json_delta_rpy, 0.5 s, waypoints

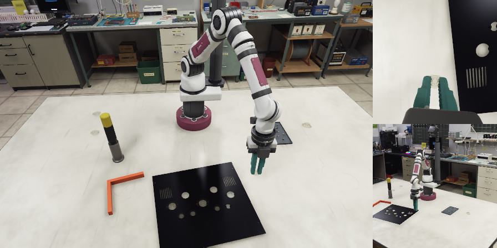R 389 194 75, 3 2 -100, -5 -100 -2, 11. Camera 883 -28 675, -78 -1 -62, 2 100 -3

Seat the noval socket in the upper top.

{"arm": {"position": {"x": 73.8, "y": -85.6, "z": -20.2}, "rotation": {"roll": -1.1, "pitch": -5.5, "yaw": 11.2}, "grip": 0.00}}
